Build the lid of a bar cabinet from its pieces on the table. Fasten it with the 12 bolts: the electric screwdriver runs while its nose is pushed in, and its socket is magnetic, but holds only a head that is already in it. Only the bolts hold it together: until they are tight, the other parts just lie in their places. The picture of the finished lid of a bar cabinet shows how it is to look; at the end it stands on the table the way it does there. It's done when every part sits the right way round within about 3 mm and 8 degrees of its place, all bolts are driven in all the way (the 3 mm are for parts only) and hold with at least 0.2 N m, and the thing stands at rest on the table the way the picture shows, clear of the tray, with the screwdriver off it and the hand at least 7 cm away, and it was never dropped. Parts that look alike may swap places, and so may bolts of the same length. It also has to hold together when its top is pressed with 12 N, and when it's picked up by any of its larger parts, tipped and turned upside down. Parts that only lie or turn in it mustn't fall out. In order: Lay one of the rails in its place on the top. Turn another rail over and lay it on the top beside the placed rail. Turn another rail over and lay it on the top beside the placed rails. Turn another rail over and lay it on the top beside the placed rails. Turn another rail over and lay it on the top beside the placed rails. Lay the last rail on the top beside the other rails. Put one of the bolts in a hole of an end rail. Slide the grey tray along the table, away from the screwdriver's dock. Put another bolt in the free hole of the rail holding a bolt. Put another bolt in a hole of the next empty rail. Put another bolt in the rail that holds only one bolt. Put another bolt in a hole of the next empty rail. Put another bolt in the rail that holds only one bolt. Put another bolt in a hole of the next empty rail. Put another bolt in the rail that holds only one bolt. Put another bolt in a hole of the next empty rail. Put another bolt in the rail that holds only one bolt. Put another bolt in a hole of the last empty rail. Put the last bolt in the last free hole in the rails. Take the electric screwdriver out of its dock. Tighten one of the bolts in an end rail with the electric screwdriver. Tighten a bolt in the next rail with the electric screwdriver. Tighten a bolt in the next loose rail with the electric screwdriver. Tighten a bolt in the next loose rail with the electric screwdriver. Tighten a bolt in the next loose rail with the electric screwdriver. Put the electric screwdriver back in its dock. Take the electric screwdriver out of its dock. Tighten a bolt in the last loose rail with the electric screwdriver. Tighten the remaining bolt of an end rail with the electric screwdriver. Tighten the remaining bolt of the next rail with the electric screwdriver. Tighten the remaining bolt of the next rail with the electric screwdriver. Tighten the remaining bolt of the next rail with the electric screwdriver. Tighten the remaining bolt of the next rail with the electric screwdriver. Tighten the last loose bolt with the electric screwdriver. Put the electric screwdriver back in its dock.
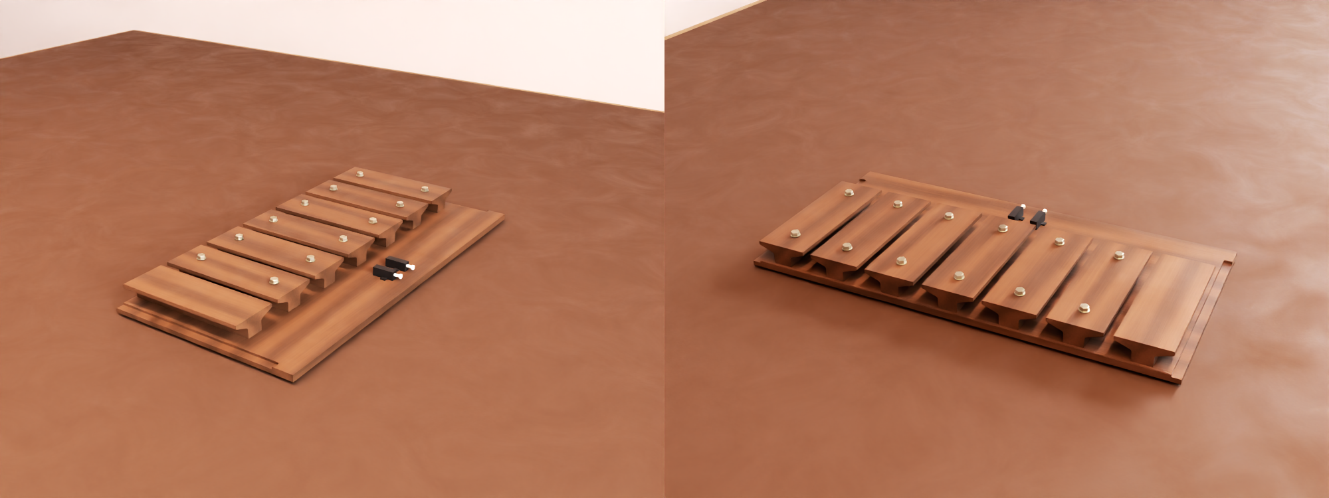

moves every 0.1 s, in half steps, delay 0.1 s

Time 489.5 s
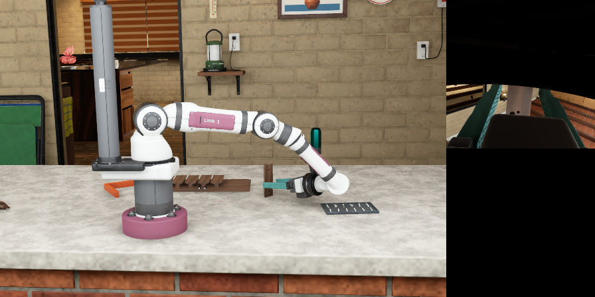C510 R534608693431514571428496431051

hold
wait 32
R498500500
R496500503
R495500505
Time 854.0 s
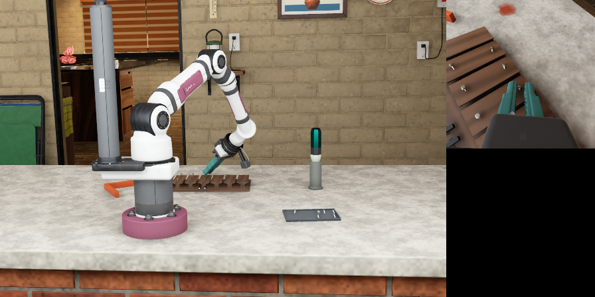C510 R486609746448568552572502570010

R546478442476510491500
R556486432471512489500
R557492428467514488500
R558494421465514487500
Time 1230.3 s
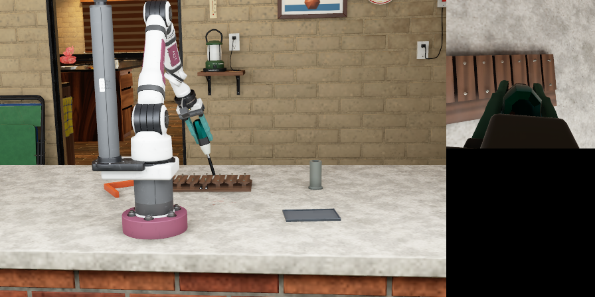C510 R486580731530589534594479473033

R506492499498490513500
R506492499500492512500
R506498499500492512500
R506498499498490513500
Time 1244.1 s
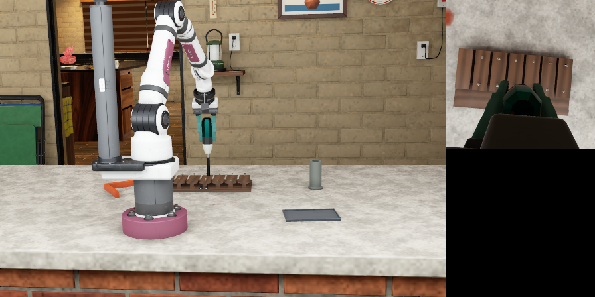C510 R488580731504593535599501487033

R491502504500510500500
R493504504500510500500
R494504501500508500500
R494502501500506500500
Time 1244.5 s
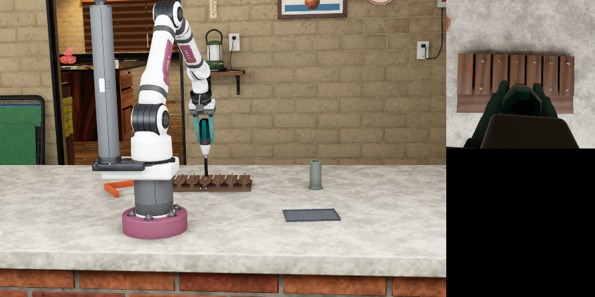C510 R486581732506593535598501480033

R498504500
R500504498
R500502498
R500500500
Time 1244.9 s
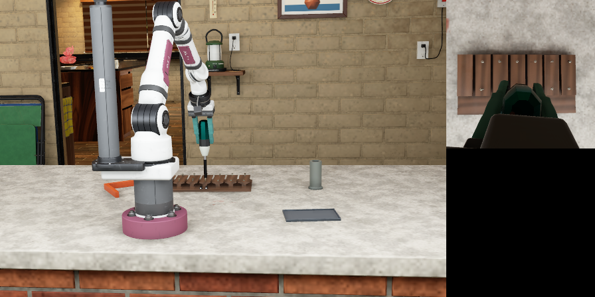C510 R486582732507593535598501479033

R500502502
hold
R500500500
hold
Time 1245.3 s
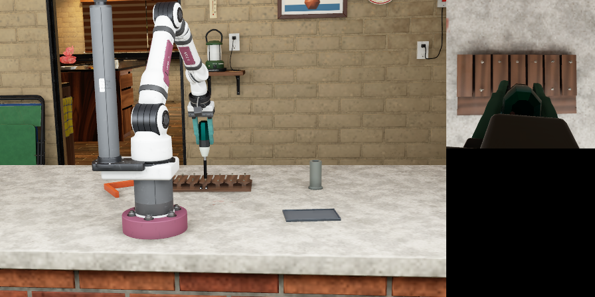C510 R486583732507593535598501479033

hold
hold
hold
hold
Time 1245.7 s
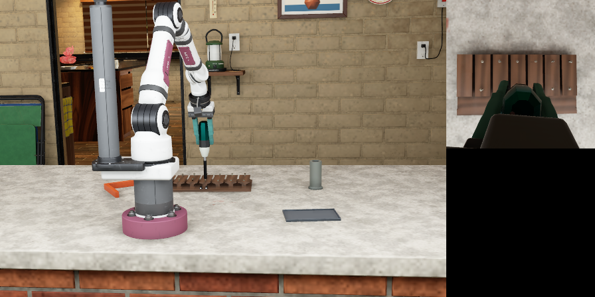C510 R486583732507593535598501479033

hold
hold
hold
hold
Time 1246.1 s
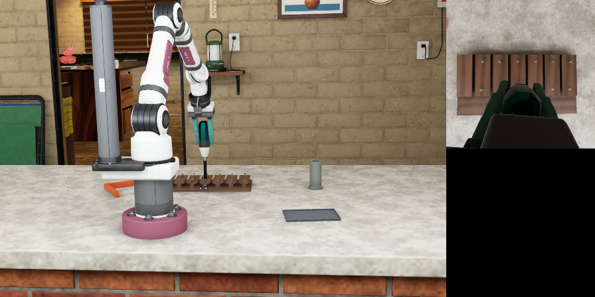C510 R486583732507593535598501479033

hold
hold
hold
R500498498
hold
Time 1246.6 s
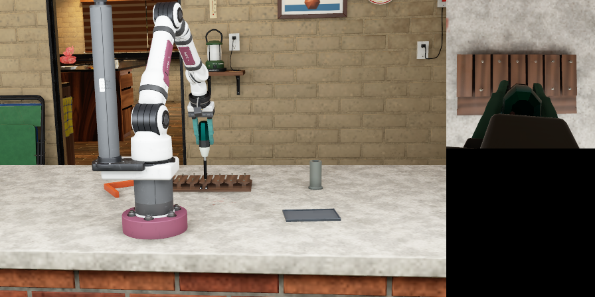C510 R486583732507593535598501479033

R497500496
hold
R500502498
R500504498
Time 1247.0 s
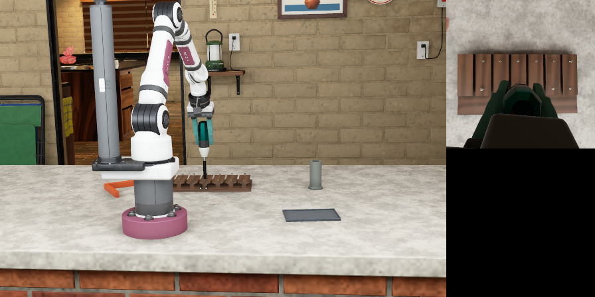C510 R485583731507593535598501479033

R500506498
R500506498
R500506498
R500506498
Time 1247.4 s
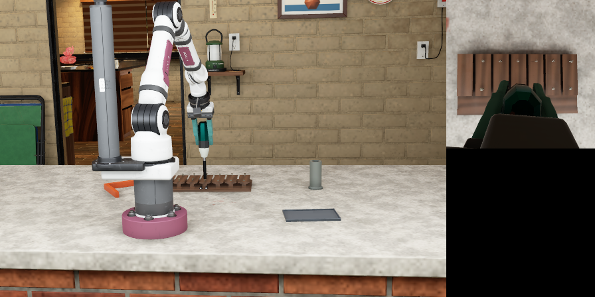C510 R485583731507593536598501479033

R502508500
hold
hold
hold
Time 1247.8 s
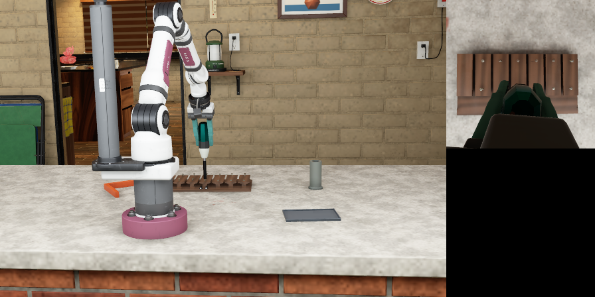C510 R485583731506593535598501479033

R502508498
hold
hold
hold
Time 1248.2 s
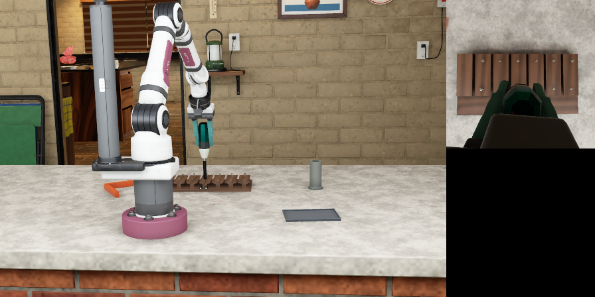C510 R485584731506593536598502479033

hold
R500508500
hold
hold
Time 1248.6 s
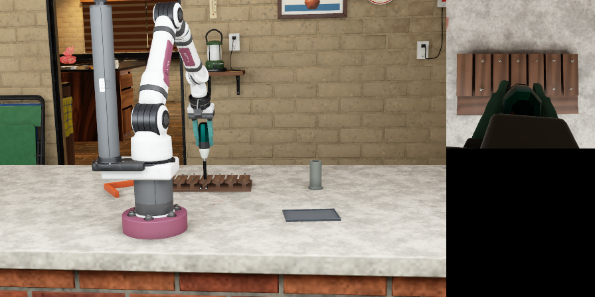C510 R485584731506593535598501479033

hold
hold
hold
hold
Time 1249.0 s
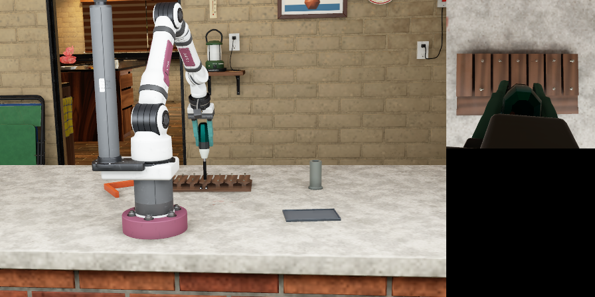C510 R485584731506593535598501479033

hold
hold
hold
hold
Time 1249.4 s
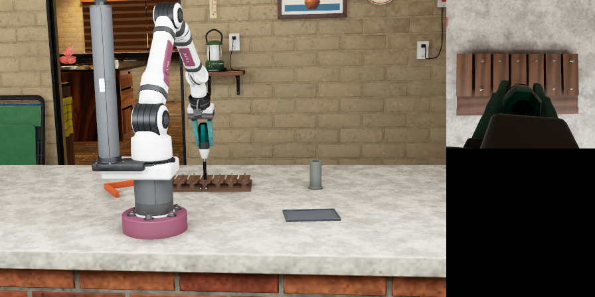C510 R485584731506593535598501479033

hold
hold
hold
hold
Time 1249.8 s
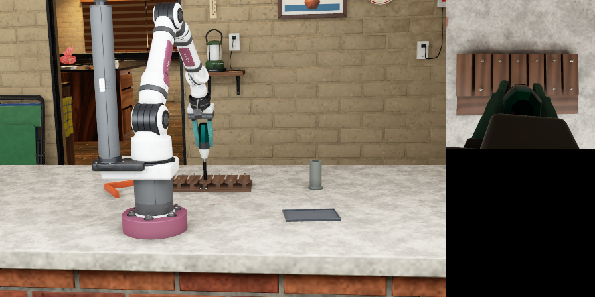C510 R485584731506593535598501479033

hold
hold
hold
R500506498
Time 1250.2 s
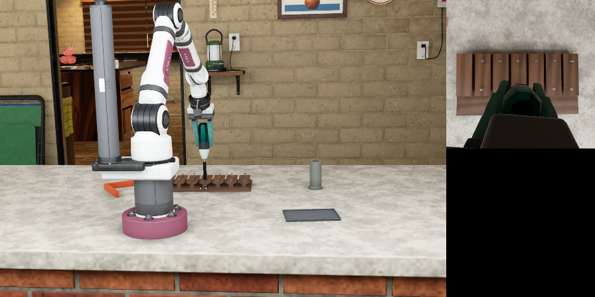C510 R485584731506593535598501479033

R500508498
hold
R502508500
hold
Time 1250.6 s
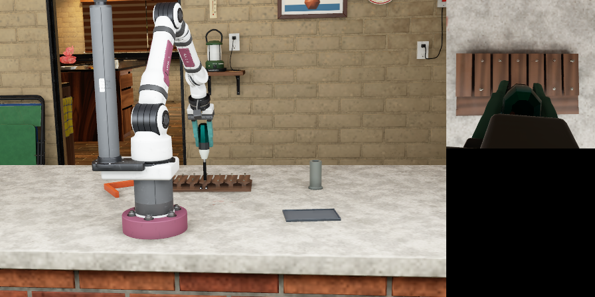C510 R485584731507593536598501479033

R502508500498500500500
hold
hold
R500508500500500500500
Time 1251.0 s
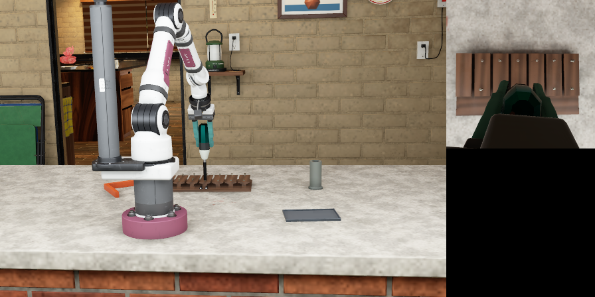C510 R485585732506593535598502479033

R502508500
R502508500
R500508500498500500500
R500510500
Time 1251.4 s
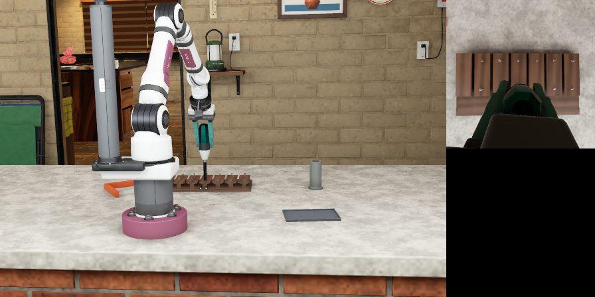C510 R486585732505593535598502479033

hold
R500510498500500500500
hold
R500512500
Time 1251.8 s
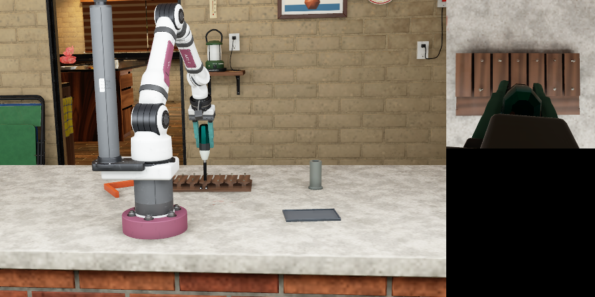C510 R486585732505594535598502479033

hold
R502512500
hold
R502514498
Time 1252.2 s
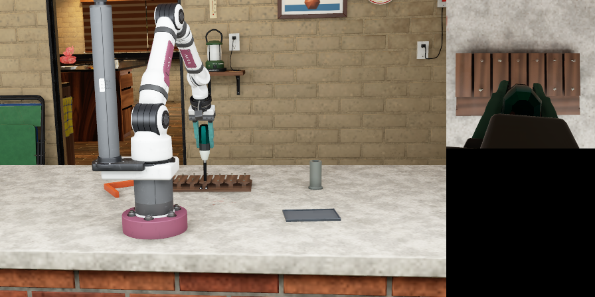C510 R486585732505593535598503480033

hold
hold
hold
hold
hold
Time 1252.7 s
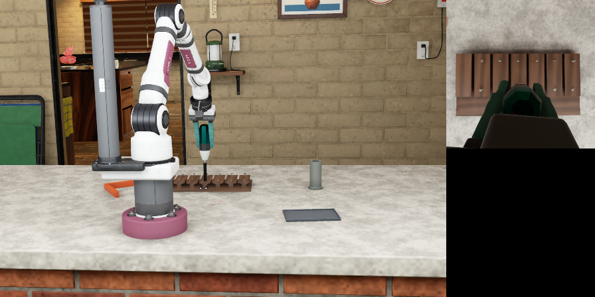C510 R486585732505593535598503479033

hold
hold
hold
hold
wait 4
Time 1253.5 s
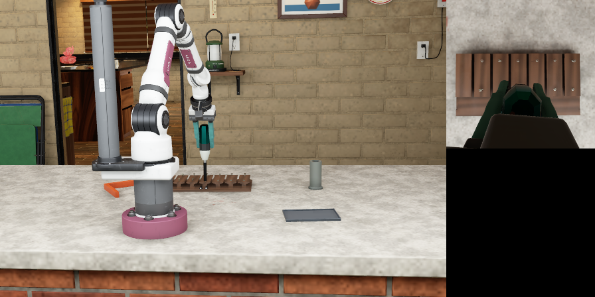C510 R486585732505593535598503479033

hold
hold
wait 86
R500512498
R500506498500500500500
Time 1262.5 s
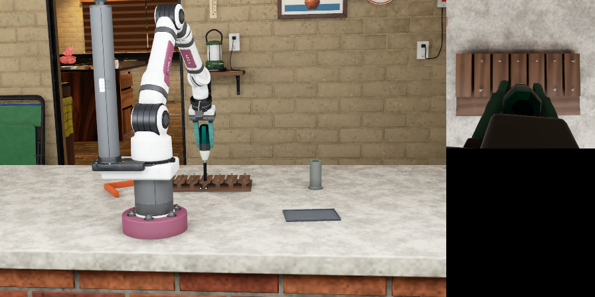C510 R486585732505593535598503479033

R500500498
R500496498500500498500
R494498499499500494500
R488500500498500490500
